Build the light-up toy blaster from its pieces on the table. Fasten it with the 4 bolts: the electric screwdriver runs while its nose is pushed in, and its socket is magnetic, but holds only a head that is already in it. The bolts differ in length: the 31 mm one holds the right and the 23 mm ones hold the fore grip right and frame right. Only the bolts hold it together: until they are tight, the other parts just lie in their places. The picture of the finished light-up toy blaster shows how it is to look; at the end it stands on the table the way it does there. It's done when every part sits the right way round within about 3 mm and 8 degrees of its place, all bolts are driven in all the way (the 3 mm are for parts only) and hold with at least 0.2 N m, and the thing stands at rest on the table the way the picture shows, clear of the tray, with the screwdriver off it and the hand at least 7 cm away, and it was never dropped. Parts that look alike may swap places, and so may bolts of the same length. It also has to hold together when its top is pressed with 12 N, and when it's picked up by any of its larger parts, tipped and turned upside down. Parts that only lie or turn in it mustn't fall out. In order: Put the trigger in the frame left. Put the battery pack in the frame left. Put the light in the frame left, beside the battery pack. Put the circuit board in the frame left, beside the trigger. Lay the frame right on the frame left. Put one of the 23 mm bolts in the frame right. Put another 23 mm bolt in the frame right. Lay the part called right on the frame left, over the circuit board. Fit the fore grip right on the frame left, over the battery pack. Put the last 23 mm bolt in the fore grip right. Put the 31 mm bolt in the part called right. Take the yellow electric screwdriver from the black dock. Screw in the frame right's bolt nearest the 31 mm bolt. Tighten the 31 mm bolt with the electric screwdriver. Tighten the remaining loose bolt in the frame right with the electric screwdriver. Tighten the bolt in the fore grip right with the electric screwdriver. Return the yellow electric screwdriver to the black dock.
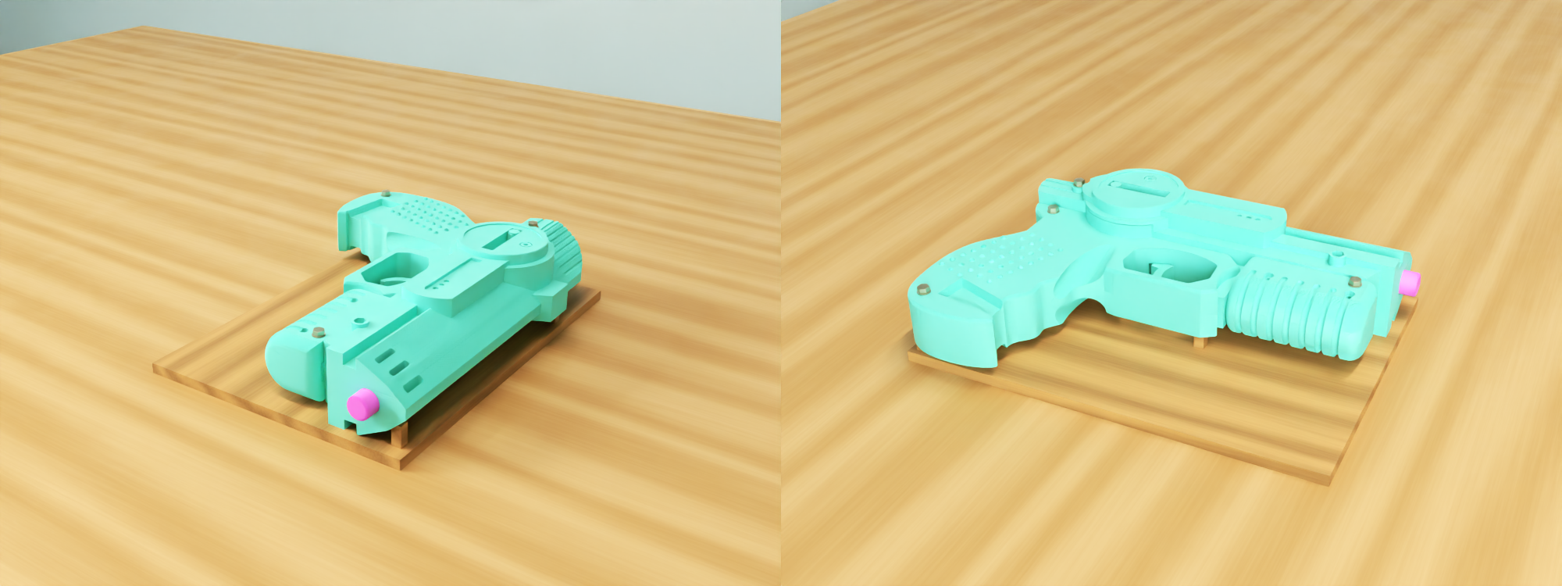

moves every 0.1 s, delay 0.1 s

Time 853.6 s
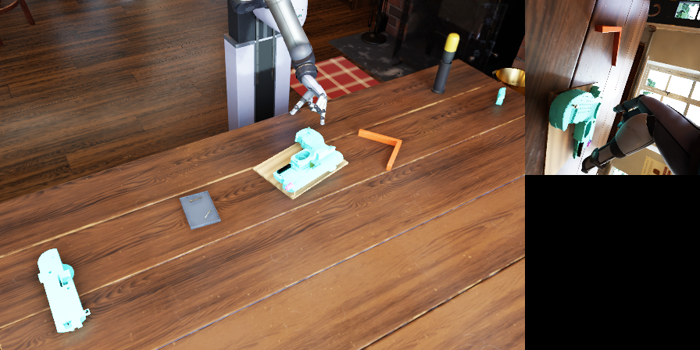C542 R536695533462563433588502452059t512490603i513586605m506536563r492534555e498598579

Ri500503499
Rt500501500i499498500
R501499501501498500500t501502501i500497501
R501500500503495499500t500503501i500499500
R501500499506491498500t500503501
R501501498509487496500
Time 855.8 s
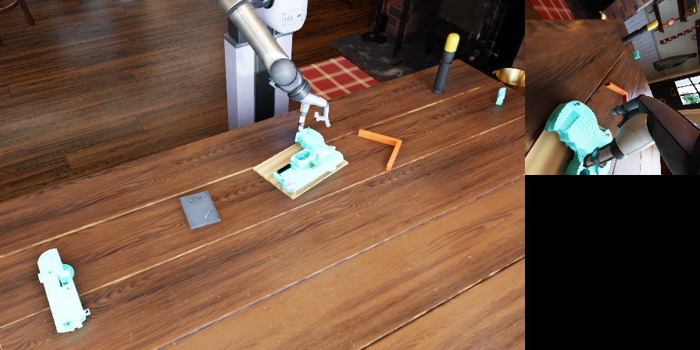C542 R542699528509597476592501540052t513494604i513581606m506536563r492534555e475611571

R505501495511483505500
R504501496510484505500
R504500497509486505500
R504500498507488505500
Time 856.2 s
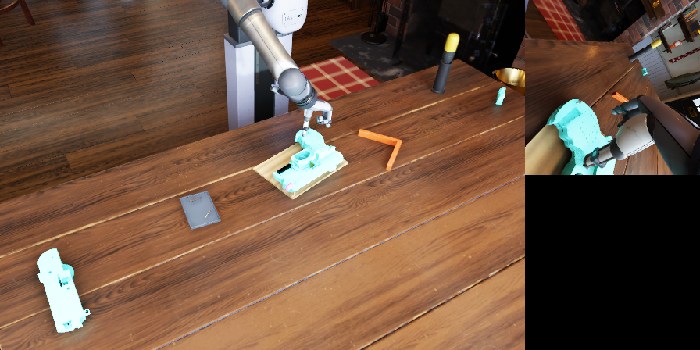C542 R543700527506599491581500558052t513494604i513581606m506536563r492534555e485617567

R503500499505491504500
R502500500504493503500
R501499500
R501499500501497501500
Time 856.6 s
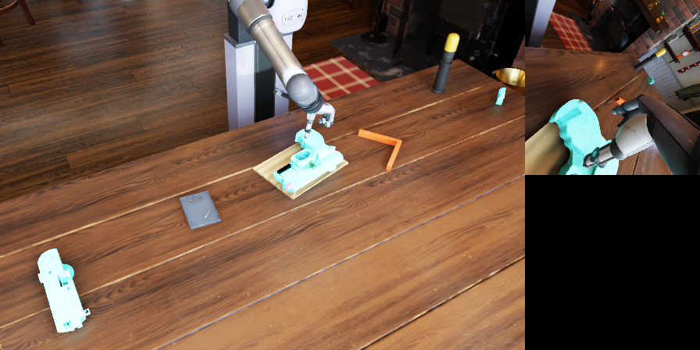C542 R543700526502600499574500567052t513494604i513581606m506536563r492534555e492623565

R501499501
R501499501500500500500
hold
hold
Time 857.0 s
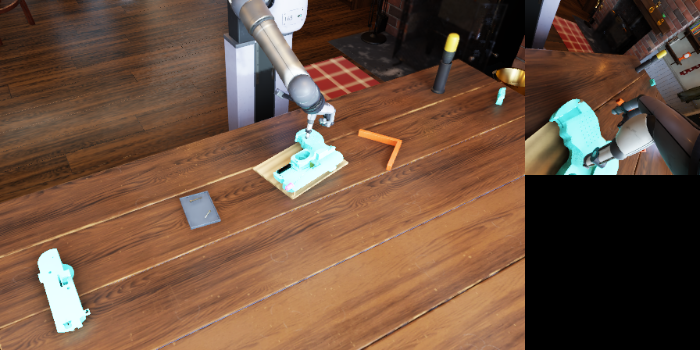C542 R544700526501600499573499568052t513494604i513581606m506536563r492534555e493624565

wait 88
R497505505
R492512511
R489518514500499499500
R489520515
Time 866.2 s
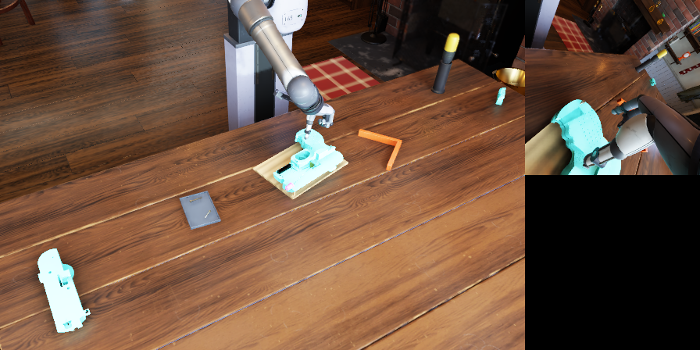C542 R543702527501600499574499568052t513494604i513581606m506536563r492534555e492624565

R492519512
R495517508
R498513505
R499510502
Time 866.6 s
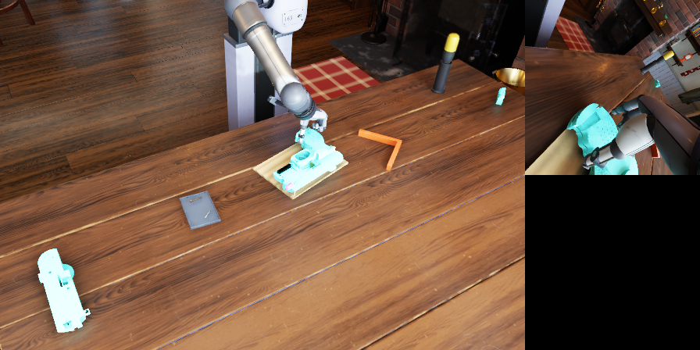C542 R539709531502600499573499568052t513494604i513581606m506536563r492534555e488625564

R500506501
hold
hold
hold
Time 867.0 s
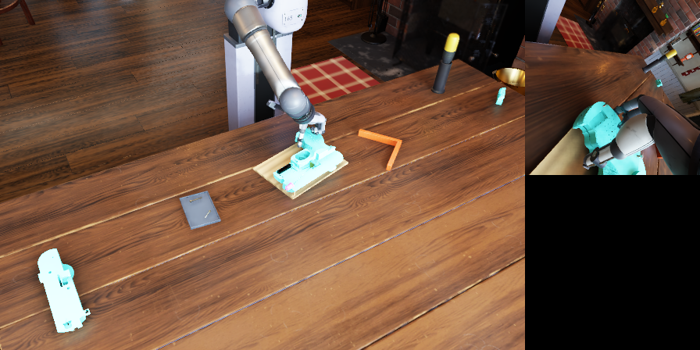C542 R539712532502600500573499568052t513494604i513581606m506536563r492534555e489626564

hold
hold
hold
hold
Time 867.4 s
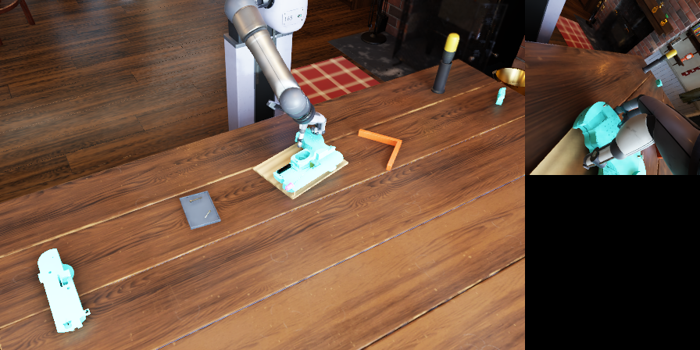C542 R539712532502600500573499568052t513494604i513581606m506536563r492534555e489626564

R501500501
R501501502
R501502502
R500502502
R500502501
R500502501i500504499
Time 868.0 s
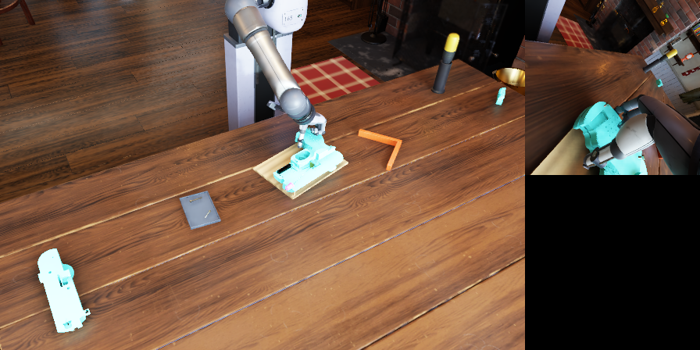C542 R539713532502600500573499568052t513494604i513581606m506536563r492534555e489627564

hold
R500500501i500503499
hold
hold
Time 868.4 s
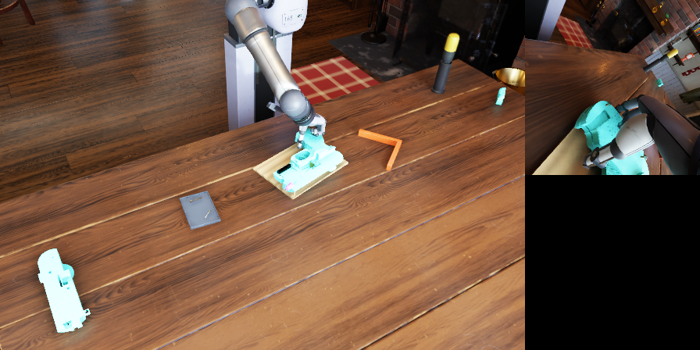C542 R539714532502600500573499568054t513494604i513585605m506536563r492534555e489627564

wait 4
Rt500507500i500493500
Rt500513500i500487500
Rt500512500i500488500
Ri500498500
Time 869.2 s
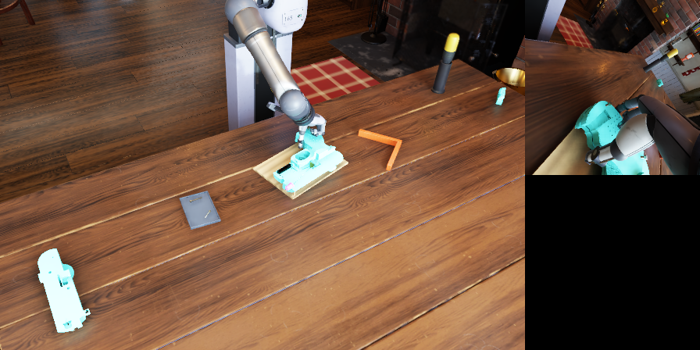C542 R539714532502600500573499568043t513501605i513577605m506536563r492534555e489627564

Ri500495500m500500499
Rt500510500i500489500m500500497r500500498
Rt500514499i501485499
Ri501488499m500500497r500500497
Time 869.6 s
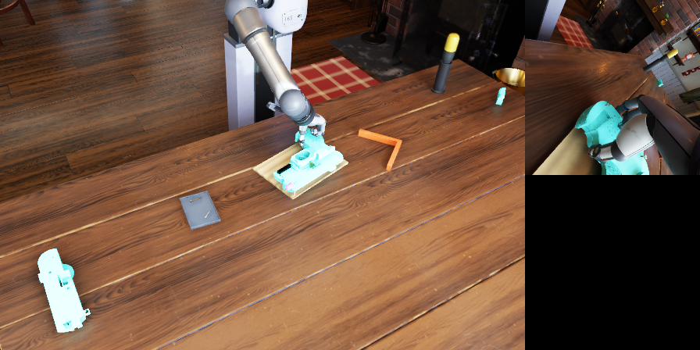C542 R539713532502600499573499568035t513506605i513572605m506537562r492534555e489627564

Rt500514499i501487499m500500497
Rr500500498
Rm500500497r500500498
Rr500500498
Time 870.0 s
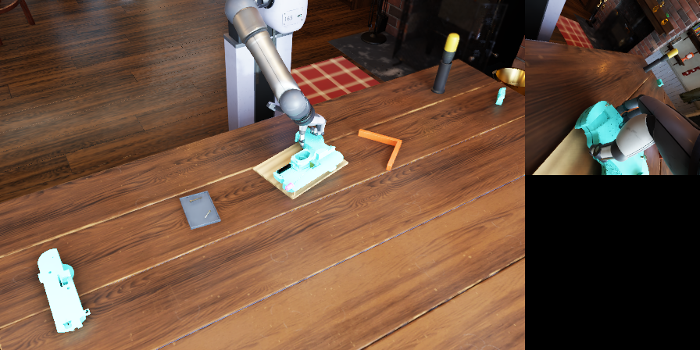C542 R539713532502600499573499568034t513507604i513571605m506537558r492534552e489627564

Rm500500497r500500498
Rr500500498
Rm500500498r500501498
Rm500501498
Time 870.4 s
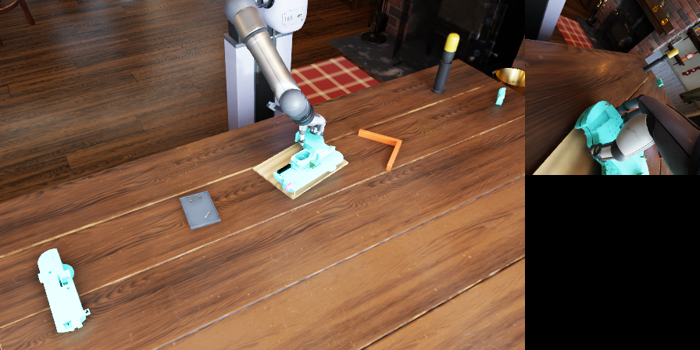C542 R539713532502600499573499568034t513507604i512571605m506537554r492534549e489627564

hold
Rr500501499
hold
hold
Rr500501499
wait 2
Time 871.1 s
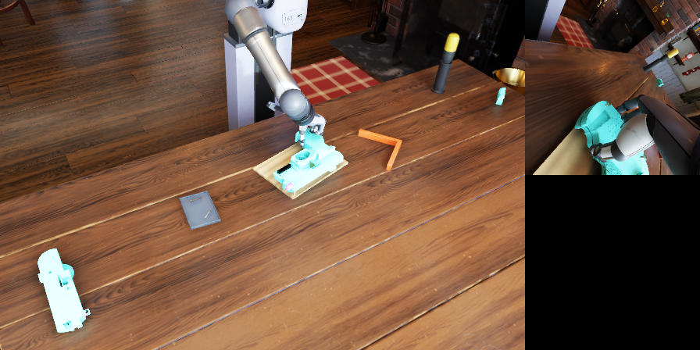C542 R539713532502600499573499568035t513507604i512571605m506538553r492536546e489627564

hold
hold
hold
hold
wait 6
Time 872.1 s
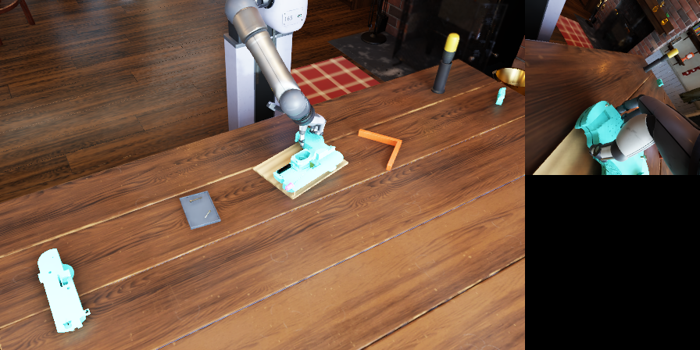C542 R539713532502600499573499568035t513507604i512571605m506538553r492536546e489627564

hold
hold
hold
hold
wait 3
